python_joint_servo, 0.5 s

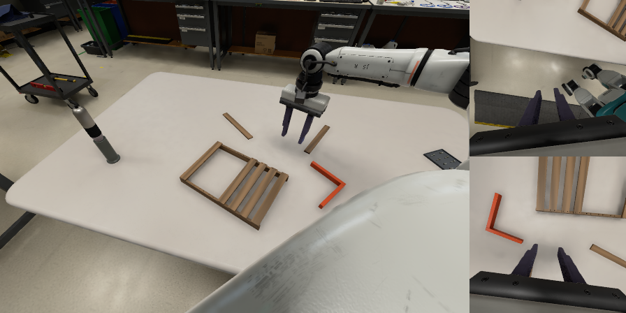R joints 96 73 -105 88 -88 80 -96, 452 -479 109, 0 -1 -100, 94 35 0, 52. L joints 138 53 -125 116 -63 83 22, 389 250 272, 0 -2 -100, -50 -87 2, 33. Torso joints 347. Base. Head -32 48. Camera 137 -42 555, 57 -36 -74, -53 -85 0
right.servo_j([1.667, 1.273, -1.832, 1.531, -1.543, 1.399, -1.679])
right.gripper.move(0.052)
left.servo_j([2.415, 0.929, -2.190, 2.017, -1.094, 1.456, 0.387])
left.gripper.move(0.033)
torso.move(0.347)
base.move(0.000, 0.000, 0.000)
head.move(-0.560, 0.838)

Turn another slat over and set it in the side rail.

right.servo_j([1.568, 1.278, -1.809, 1.160, -1.473, 1.349, -2.030])
